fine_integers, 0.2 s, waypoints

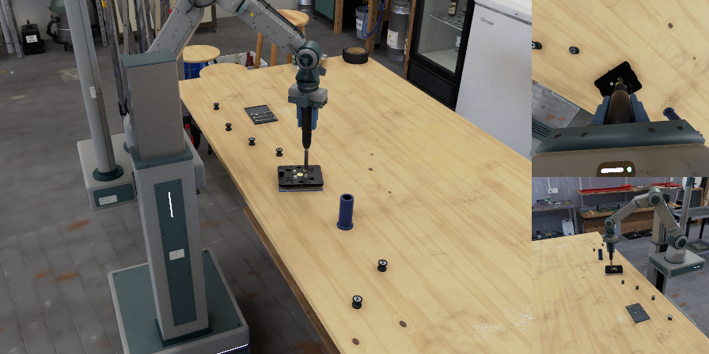R -148 -461 203, 0 -1 -100, -74 -68 0, 34. Base. Camera -1564 210 1006, 79 -30 -54, -36 -93 -1
-14759,-46081,20310,28692,-12617,70,3440,0,0,0

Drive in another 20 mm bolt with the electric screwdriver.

-14874,-45614,19701,28797,-12679,-38,2460,-10,-13,-2
